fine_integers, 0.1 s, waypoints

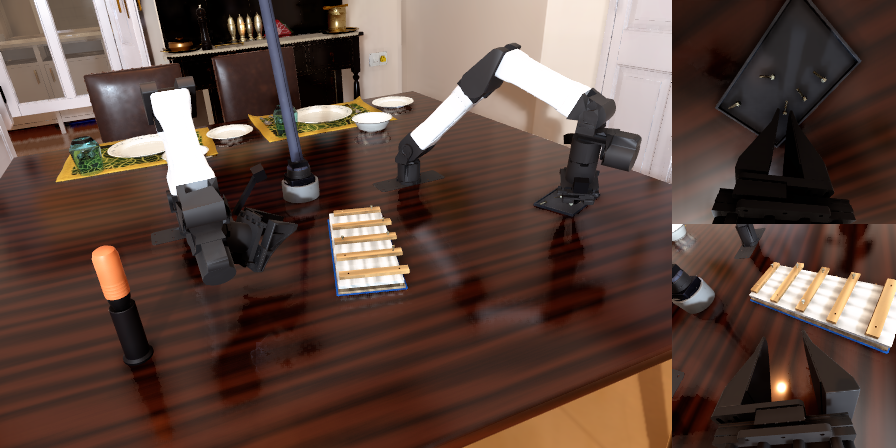R 326 -128 98, -31 81 -50, 94 34 -2, 45. L 399 550 21, -16 14 -98, 65 76 0, 13. Camera 1188 -324 542, -84 29 -46, 36 93 -7
32642,-12839,9845,-12574,-17739,-7000,4470,39895,55008,2093,-10230,-27567,-1066,1288

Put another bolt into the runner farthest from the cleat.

32634,-12801,9875,-12556,-17776,-7009,4469,39880,55048,1626,-10212,-27569,-1023,1288
